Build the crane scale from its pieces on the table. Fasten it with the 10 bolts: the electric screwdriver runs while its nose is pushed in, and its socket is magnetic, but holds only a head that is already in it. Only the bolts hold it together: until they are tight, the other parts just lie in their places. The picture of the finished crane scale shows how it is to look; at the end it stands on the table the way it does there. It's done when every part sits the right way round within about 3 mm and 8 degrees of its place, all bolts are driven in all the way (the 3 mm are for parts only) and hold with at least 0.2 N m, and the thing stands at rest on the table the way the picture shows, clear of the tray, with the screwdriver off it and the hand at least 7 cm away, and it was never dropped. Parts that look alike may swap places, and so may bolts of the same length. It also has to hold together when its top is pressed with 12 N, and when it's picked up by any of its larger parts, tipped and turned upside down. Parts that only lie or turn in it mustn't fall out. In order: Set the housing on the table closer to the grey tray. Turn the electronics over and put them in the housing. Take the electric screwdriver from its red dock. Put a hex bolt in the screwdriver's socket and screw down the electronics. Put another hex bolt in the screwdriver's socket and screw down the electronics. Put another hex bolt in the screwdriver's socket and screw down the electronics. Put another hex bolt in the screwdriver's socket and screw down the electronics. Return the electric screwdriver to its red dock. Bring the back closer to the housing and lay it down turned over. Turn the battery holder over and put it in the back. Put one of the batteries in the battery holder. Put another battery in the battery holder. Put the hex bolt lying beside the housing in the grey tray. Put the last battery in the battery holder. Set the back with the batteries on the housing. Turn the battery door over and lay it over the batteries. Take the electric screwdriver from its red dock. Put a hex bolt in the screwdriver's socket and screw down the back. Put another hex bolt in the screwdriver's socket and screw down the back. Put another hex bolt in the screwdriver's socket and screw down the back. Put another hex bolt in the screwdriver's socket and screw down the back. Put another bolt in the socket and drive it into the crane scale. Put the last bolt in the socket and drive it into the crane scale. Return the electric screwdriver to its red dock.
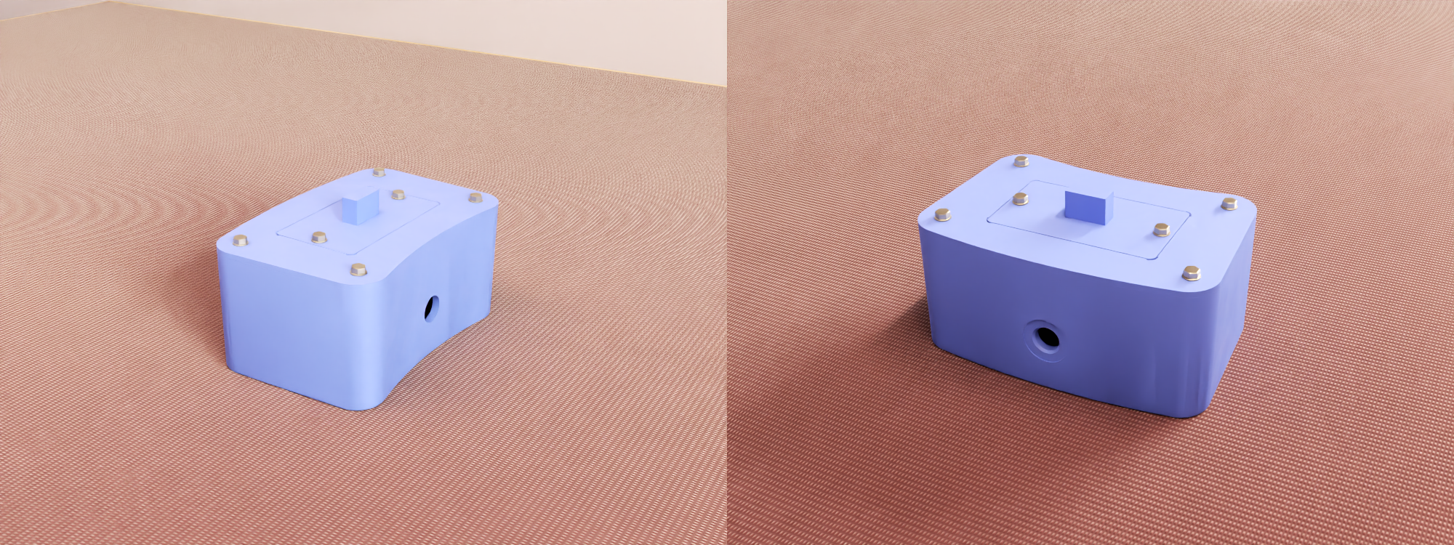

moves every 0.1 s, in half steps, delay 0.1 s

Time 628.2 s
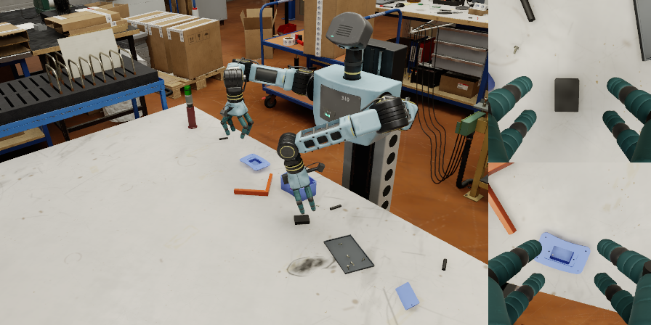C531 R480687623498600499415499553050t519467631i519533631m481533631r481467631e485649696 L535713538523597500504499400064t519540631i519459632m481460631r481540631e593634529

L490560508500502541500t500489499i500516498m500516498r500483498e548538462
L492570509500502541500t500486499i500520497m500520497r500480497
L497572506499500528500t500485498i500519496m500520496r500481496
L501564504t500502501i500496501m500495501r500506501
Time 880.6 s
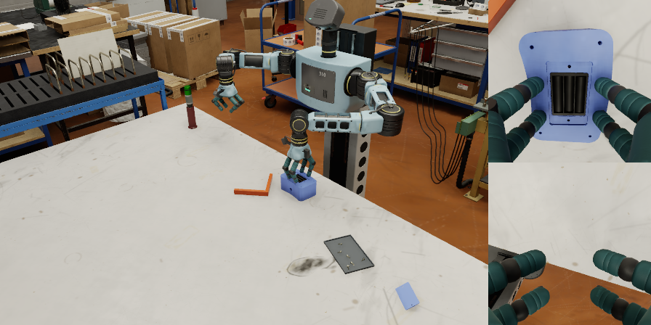C531 R469693687498600499415499553036t519474610i519526610m481526610r481475610e472657760 L535716585501600499581500559045t518530631i519469631m481469631r481531631e611663581

hold
Lr500499500
hold
Le495556507
L502492502t500502500i500499500r500501500
L502476502r500501500
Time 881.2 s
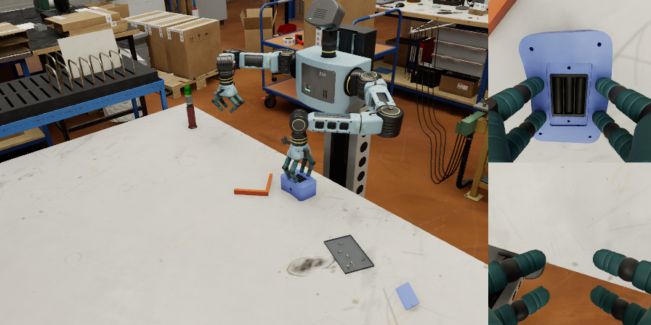C531 R468693687498600499415499553036t519474610i519526610m481526610r481475610e472657760 L535716585501600499581500559046t518531631i519469631m481469631r481531631e611664581

L498454508t500511500i500489500m500489500r500511500
L489432516
L484424521t500509500i500490500m500489500r500510500
L481428523t500509500i500490500m500490500r500510500
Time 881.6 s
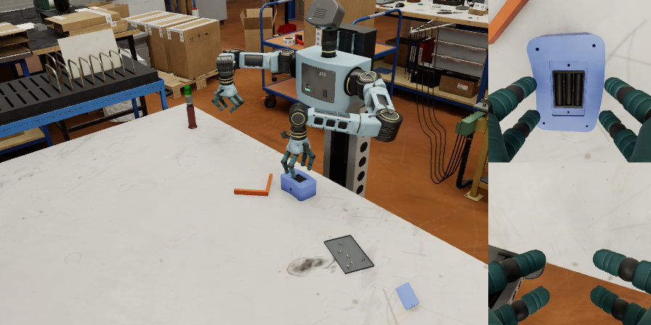C531 R469693687498600499415499553036t519474610i519526610m481526610r481475610e472656760 L534709586501600499581500559064t518541631i519461631m481461631r481539631e610668582

L484446517
L492468511
hold
hold
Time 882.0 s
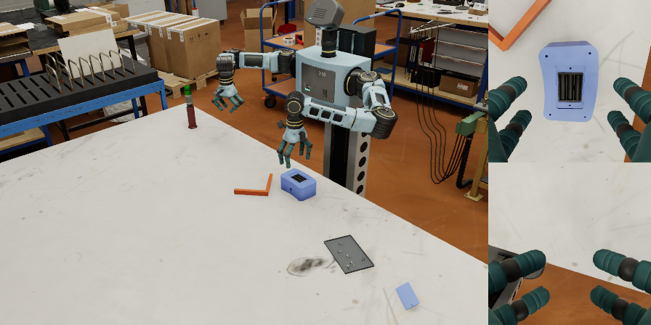C531 R468693687498600499415499553036t519474610i519526610m481526610r481475610e472656760 L531700589501600499581500559079t518548631i519453631m481453631r481547631e605665582

hold
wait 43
B500502500
B501506500
B503513500
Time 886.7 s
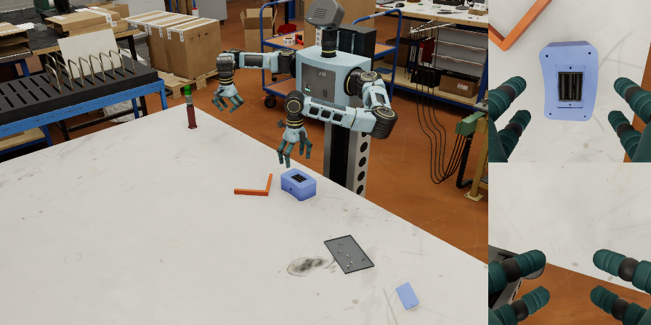C531 R469693687498600499415499553036t519474610i519526610m481526610r481475610e473656760 L532700588501600499581500559080t518548631i519452631m481453631r481548631e605665581

B505521500
B507529500
B508535499
B510541499
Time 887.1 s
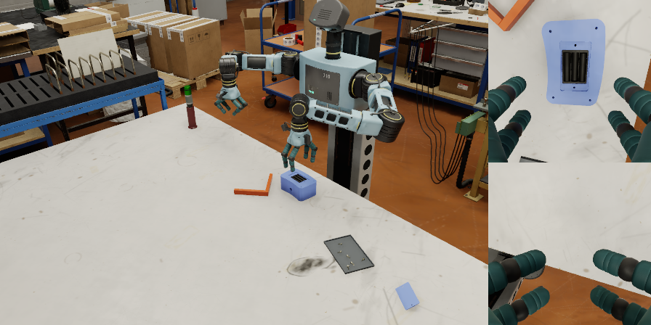C531 R473693678498600499415499553036t519474610i519526610m481526610r481475610e476656752 L536700579501600499581500559080t518548631i519452631m481453631r481548631e609665574

B511547499
B512552500
L502500498 B513557500
B514561499
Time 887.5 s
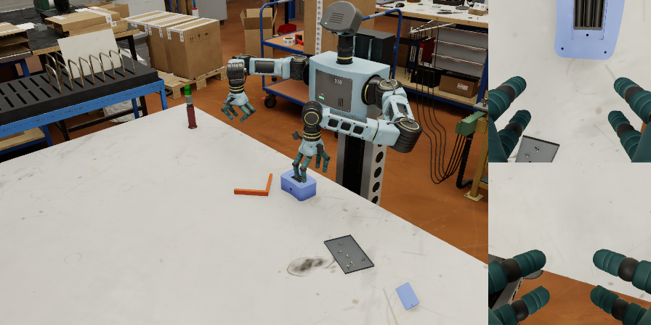C531 R480693662498600499415499553036t519474610i519526610m481526610r481475610e485656735 L543700563501600499581500559080t518548631i519452631m481453631r481548631e617665556

B515565499
B516568499
B516570499
B517571499
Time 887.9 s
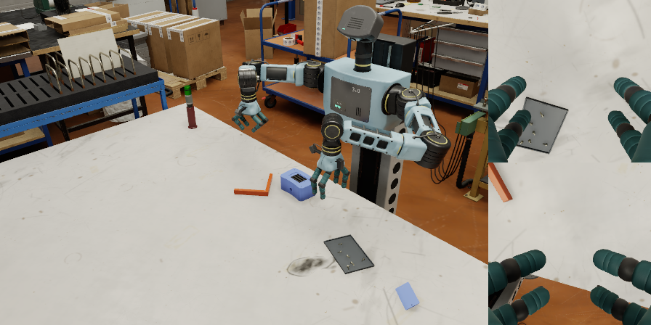C531 R494693633498600499415499553036t519474610i519526610m481526610r481475610e497656709 L556700534501600499581500559080t518548631i519452631m481453631r481548631e628665530

B517572500
B517572500
B516571499
B516569499
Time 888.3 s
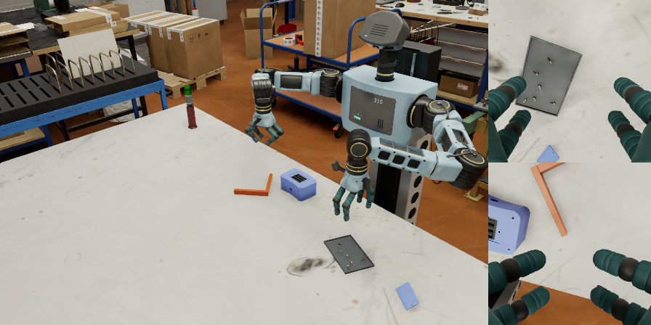C531 R505693608498600499416499553036t519474610i519526610m481526610r481475610e510656681 L568700509501600499581500559080t518548631i519452631m481453631r481548631e641665502

B515567499
B515564499
B514560499
B513556500
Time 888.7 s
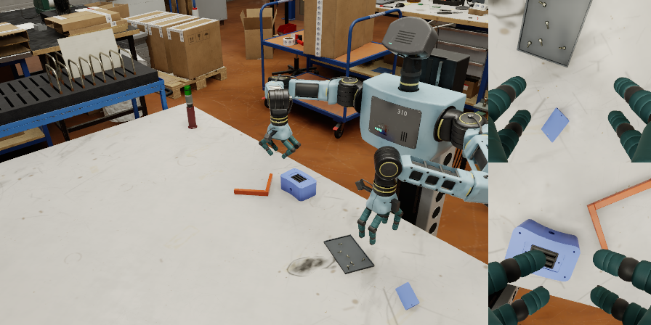C531 R519693579498600499416499554036t519474610i519526610m481526610r481475610e522656655 L581700480501600499581500558080t518548631i519452631m481453631r481548631e653665475

B512551500
B510545499
B509539499
B507532500
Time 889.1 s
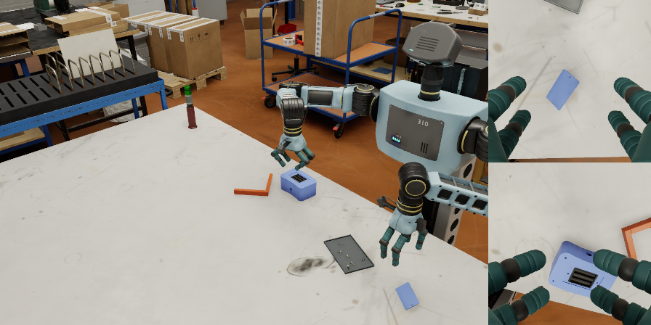C531 R528693559498600499416499554036t519474610i519526610m481526610r481475610e532656634 L590700460501600499581500558080t518548631i519452631m481453631r481548631e662665454

B506525500
B504518500
B503512500
hold
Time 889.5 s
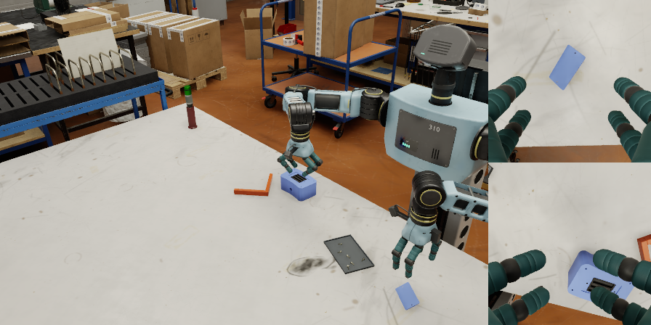C531 R532693550498600499416499554036t519474610i519526610m481526610r481475610e537656624 L594700451501600499581500558080t518548631i519452631m481453631r481548631e667665444

hold
hold
hold
hold
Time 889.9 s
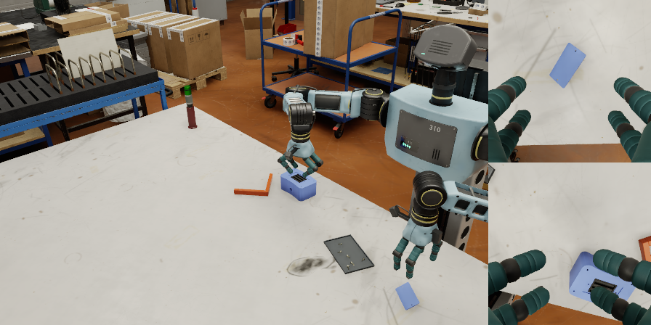C531 R532693550498600499416499554036t519474610i519526610m481526610r481475610e537656623 L594700451501600499581500558080t518548631i519452631m481453631r481548631e668665443

hold
hold
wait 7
L502500500500498500500t500504500i500496500m500495500r500504500
L502504500499484504500
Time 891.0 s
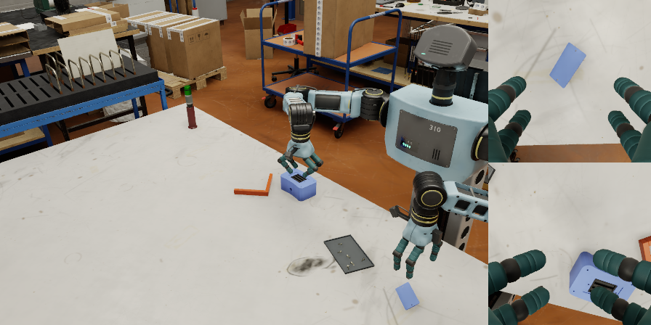C531 R533693550498600499416499554036t519474610i519526610m481526610r481475610e537656623 L594700451501600499581500558080t518548631i519452631m481453631r481548631e668665443

L504512501500466508500i500496500r500504500
L504520503501442515500
L504526503502422519500
L502530502504410521500
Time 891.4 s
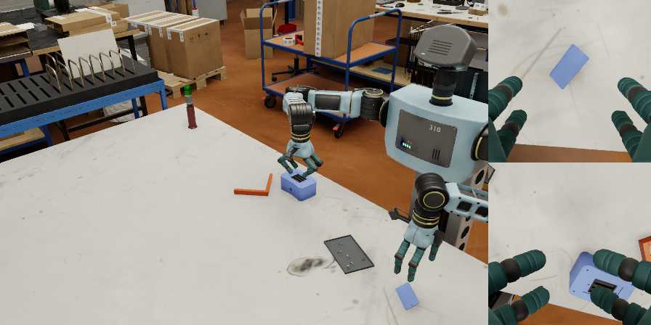C531 R533693550498600499416499554036t519474610i519526610m481526610r481475610e537656623 L594702451498600499571502570087t518552631i519448631m481448631r481551631e670666443

L502532502506406524500
L502532502510406524500
L504530501512406525500
L502526500512416523500
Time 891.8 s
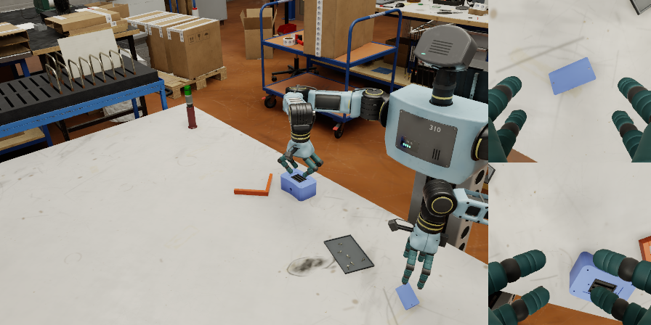C531 R533693550498600499416499554036t519474610i519526610m481526610r481475610e537656623 L594707451487599497528506596088t518552631i519448631m481448631r481552631e677668443

L502522500511430518500
L502514500508454512500
hold
L502500500502490502500
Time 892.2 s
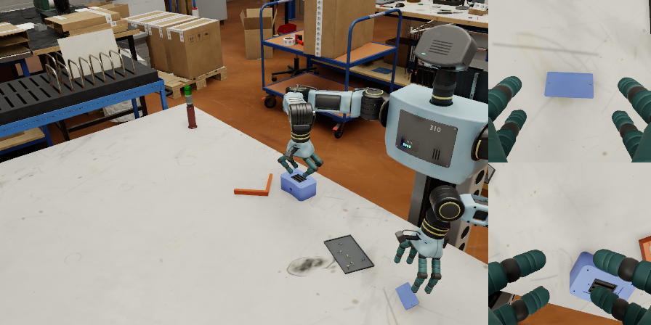C531 R533693550498600499416499554036t519474610i519526610m481526610r481475610e537656623 L594711451477597496486501599088t518552631i519448631m481448631r481552631e682670443

hold
hold
hold
L502500502
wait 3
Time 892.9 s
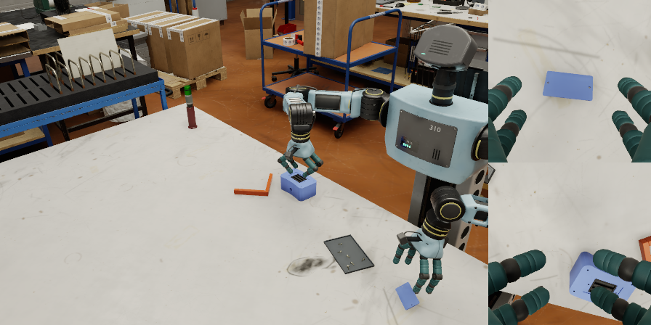C531 R533693550498600499416499554036t519474610i519526610m481526610r481475610e537656623 L594711451477597495482500598088t518552631i519448631m481448631r481552631e683670443

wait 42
L504504501501502496500t500499500i500502500m500502500r500498500
L508518500503506486500t500493501i500511501m500511501r500489501
L515536499503512472500t500485500i500523500m500522500r500478500
L518554499506518460500t500481499i500528498m500528498r500472498
L518564499506518458500t500505499i500493499m500493499r500507499
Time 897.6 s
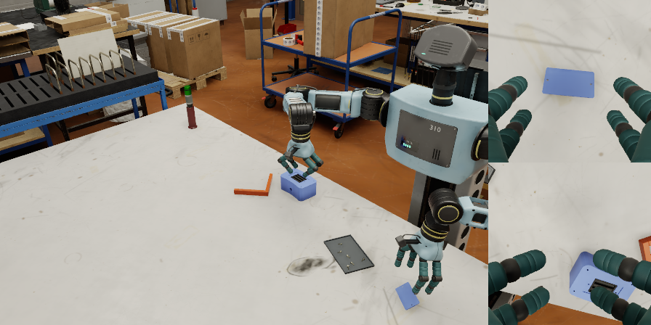C531 R533693550498600499416499554036t519474610i519526610m481526610r481475610e537656623 L595714450482598497484500599072t518545632i519457632m481457632r481543632e681671443

L512568500504512468500
L508560500
L504548501
L502532500
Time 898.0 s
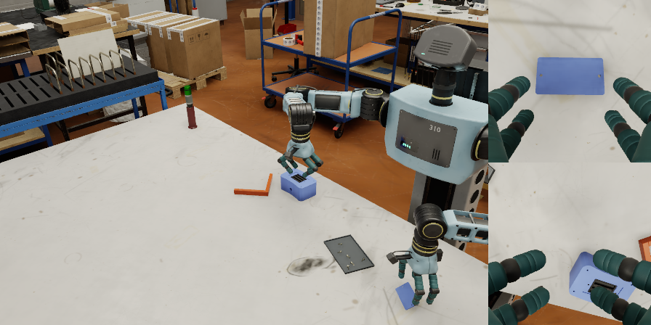C531 R532693549498600499416499554036t519474610i519526610m481526610r481475610e537656623 L597723450501600500492500600075t518548631i519456632m481456632r481544632e674674444

L502522502
L500512502i500499500
hold
hold
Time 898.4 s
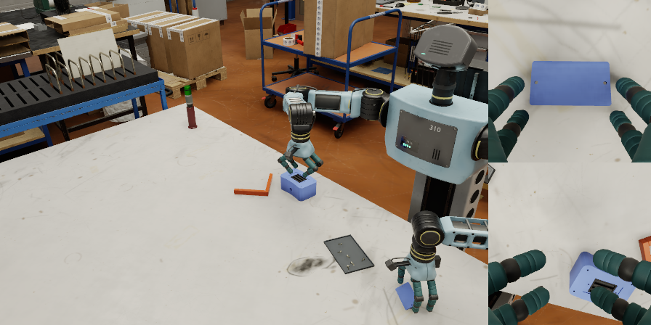C531 R533693550498600499416499554036t519474610i519526610m481526610r481475610e537656623 L598729450502600500492500600083t518550631i519451631m481450631r481549631e674675444

hold
L502500500
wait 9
L502500502
L504500503
hold
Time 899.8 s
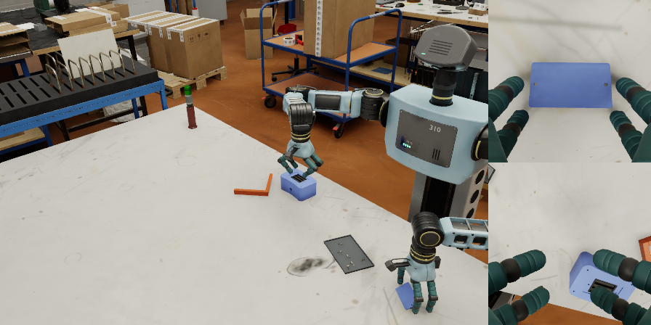C531 R533693550498600499416499554036t519474610i519526610m481526610r481475610e537656623 L597729450502600500492500600083t518550631i519450631m481450631r481549631e674676444

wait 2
Lt500498500i500501500m500501500r500499500
Lt500495501i500507501m500507501r500493501
Lt500493501i500511501m500510501r500490501
Lt500493500i500510500m500510500r500490500
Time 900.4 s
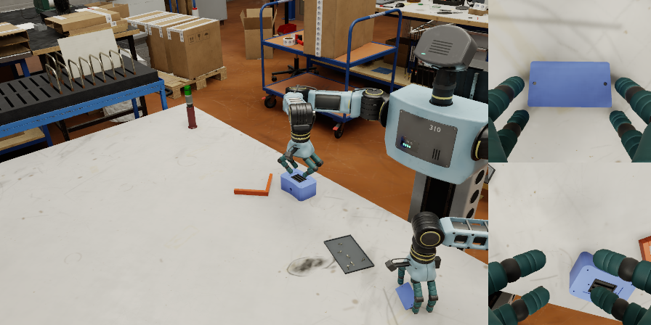C531 R533693550498600499416499554036t519474610i519526610m481526610r481475610e537656623 L598730450502600500492500600080t518548631i519452631m481452631r481548631e674676444

Lt500502499i500497499m500497499r500503499
Li500494499m500494499
Lt500504499i500494499
Lt500502500i500497500
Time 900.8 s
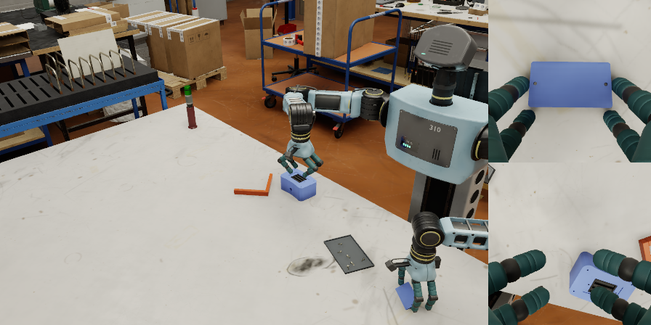C531 R533693550498600499416499554036t519474610i519526610m481526610r481475610e537656623 L598730450502600500492500600076t518546631i519454631m481455631r481544631e674676444

Li500499500
Lt500499500i500501500
Lt500499500i500501500
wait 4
Lt500494500i500505500m500505500r500495500
hold
Lt500494500i500505500m500505500r500495500
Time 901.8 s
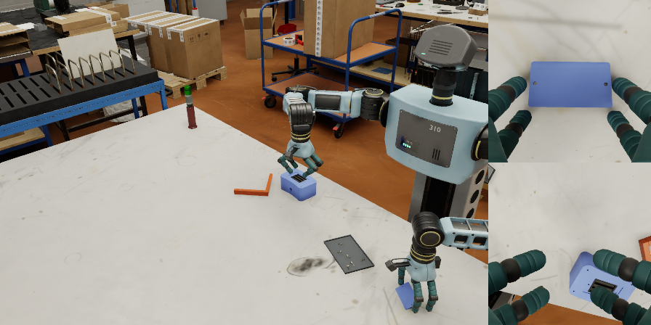C531 R533693550498600499416499554036t519474610i519526610m481526610r481475610e537656623 L598730450502600500492500600077t518546631i519453631m481453631r481547631e674676444

Lt500499500i500501500m500505500r500495500
Lm500505500r500495500
Lt500496500i500506500m500505500r500495500
Lt500492500i500512500m500508500r500491500
Lr500493500
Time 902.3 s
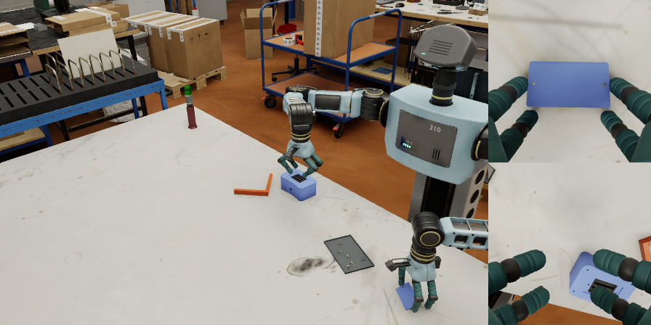C531 R533693550498600499416499554036t519474610i519526610m481526610r481475610e537656623 L598730450502600500492500600072t518543631i519455631m481460631r481540631e674676444

Lt500491500i500513500m500507500r500493500
hold
hold
Lt500493500i500511500m500500499r500500499
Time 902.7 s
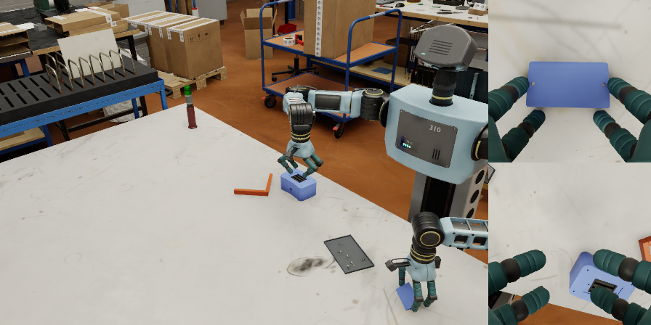C531 R533693550498600499416499554036t519474610i519526610m481526610r481475610e537656623 L598730450502600500492500600069t518541631i519456631m481467631r481532631e674676444

Lt500494500i500510500m500498500r500502500
Li500509500m500497500r500503500
Lt500495500i500508500m500497500r500503500
Li500509500
Lt500493500i500512500m500501500r500499500
Lt500492500i500513500m500503500r500497500
Lm500504500r500496500
hold
Li500512500m500501500r500499500
Lt500494500i500510500m500498500r500502500
Lt500495500i500509500m500496500r500504500
Li500507500m500495500r500505500
Li500508500m500498500r500502500
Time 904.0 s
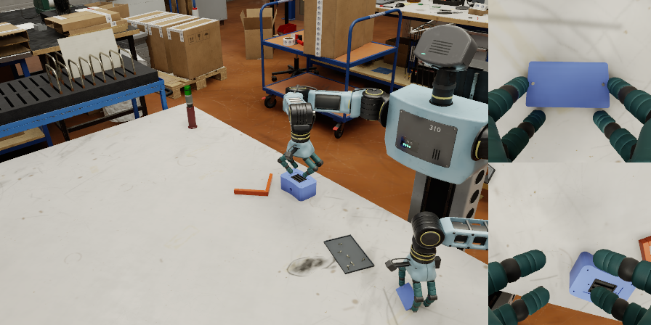C531 R533693550498600499416499554036t519474610i519526610m481526610r481475610e537656623 L598730450502600500492500600069t518541631i519456631m481467631r481533631e674676444

Lt500492500i500512500m500502500r500498500
Li500514500m500504500r500496500
hold
Li500513500
Li500512500
Lt500493500i500511500m500499500r500501500
Lt500494500i500510500m500498500r500502500
Lt500495500i500509500m500497500r500503500
hold
Lt500493500i500511500m500501500r500499500
Lt500492500i500513500m500503500r500497500
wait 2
Li500512500r500500499
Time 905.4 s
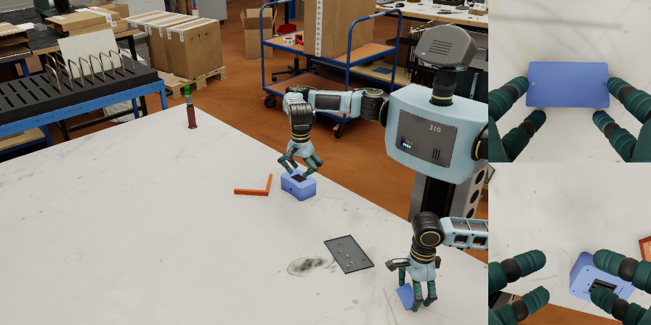C531 R533693550498600499416499554036t519474610i519526610m481526610r481475610e537656623 L598730450502600500492500600069t518541631i519456631m481469631r481530631e674676444

Lt500493500i500511500m500498500r500502500
Lt500494499i500510500m500497500r500503500
Lt500495500i500509500r500503501
Lt500494499i500510500r500501500
Lt500493500i500511500m500501500r500499500
Lt500492500i500513500m500502500r500497500
hold
Li500512500r500499500
Lt500493500i500511500m500499500r500501500
Lt500494500i500510500m500498500r500502500
Lt500495500i500509500m500497500r500503500
hold
Lt500493500i500512500m500501500r500499500
Rt500499502i500501502m500501502r500499502 Li500513500m500503500
Rt500492510i500508510m500508510r500492510
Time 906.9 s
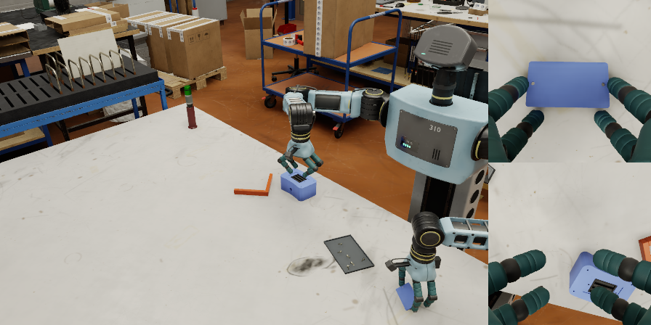C531 R533693550498600499416499554036t519474610i519526610m481526610r481475610e537656623 L598730450502600500492500600069t518541631i519456631m481466631r481533631e674676444

Rt500479518i500522519m500522519r500478519 Li500512500
Rt500467518i500529519m500529519r500470519
Rt500469511i500531512m500531512r500469512
Rt500481503i500519505m500519505r500481505
